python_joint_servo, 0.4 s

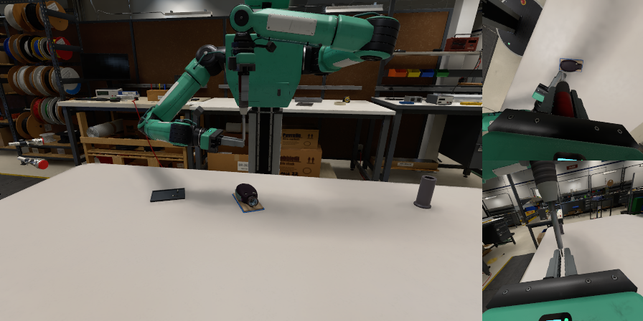R joints 25 39 -44 108 -60 47 -74, 491 -36 951, 0 99 -10, 100 0 0, 8. L joints 95 16 -82 104 -83 98 20, 491 -28 1100, 0 0 -100, 93 36 0, 30. Torso joints 661. Base. Camera 1291 103 1170, -93 -16 -33, -17 99 0
right.servo_j([0.439, 0.689, -0.763, 1.889, -1.046, 0.813, -1.289])
right.gripper.move(0.008)
left.servo_j([1.661, 0.274, -1.436, 1.807, -1.445, 1.705, 0.344])
left.gripper.move(0.030)
torso.move(0.661)
base.move(0.000, 0.000, 0.000)

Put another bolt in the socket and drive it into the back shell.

right.servo_j([0.432, 0.698, -0.754, 1.891, -1.037, 0.820, -1.296])
right.gripper.move(0.009)
left.servo_j([1.662, 0.274, -1.435, 1.807, -1.444, 1.706, 0.344])
left.gripper.move(0.000)
